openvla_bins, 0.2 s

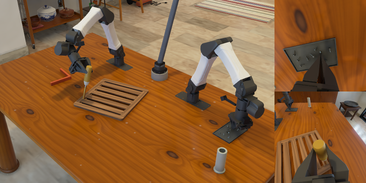R -249 -106 1736, 51 80 -31, -72 19 -67, 31. L 456 168 1611, 1 84 54, 96 -17 24, 1. Camera 1026, -2 -84 -54

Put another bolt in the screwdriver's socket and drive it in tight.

113 127 125 131 138 110 72 128 128 128 128 128 128 0
